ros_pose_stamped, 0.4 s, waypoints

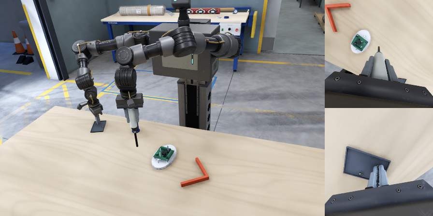R 379 -467 15, 0 0 -100, -51 -86 0, 4. L 578 -48 258, 0 0 -100, 42 -91 0, 30. Base. Camera 1323 507 865, -75 -40 -52, -43 90 -7
right_pose: {position: {x: 0.3788, y: -0.4666, z: 0.0150}, orientation: {x: -0.964, y: 0.267, z: -0.002, w: 0.001}}
right_gripper: {position: 0.0039}
left_pose: {position: {x: 0.5783, y: -0.0479, z: 0.2578}, orientation: {x: 0.977, y: 0.215, z: 0.002, w: 0.001}}
left_gripper: {position: 0.0304}
base: {forward: 0.0000, left: 0.0000, turn_left: 0.000}

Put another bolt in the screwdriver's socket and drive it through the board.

right_pose: {position: {x: 0.3789, y: -0.4669, z: 0.0137}, orientation: {x: -0.964, y: 0.267, z: 0.002, w: -0.001}}
right_gripper: {position: 0.0000}
left_pose: {position: {x: 0.5788, y: -0.0480, z: 0.2584}, orientation: {x: 0.977, y: 0.215, z: 0.002, w: 0.001}}
left_gripper: {position: 0.0201}
base: {forward: -0.0001, left: 0.0000, turn_left: 0.000}
